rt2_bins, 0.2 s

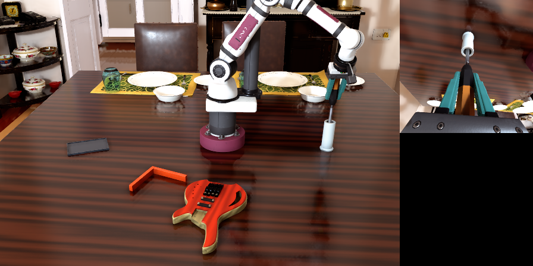R 37 382 965, -43 -2 -90, 3 -100 0, 27. Camera 1430 4 1467, -90 -6 -42, -6 100 -1

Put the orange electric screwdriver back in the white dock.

0 128 129 123 128 128 128 200
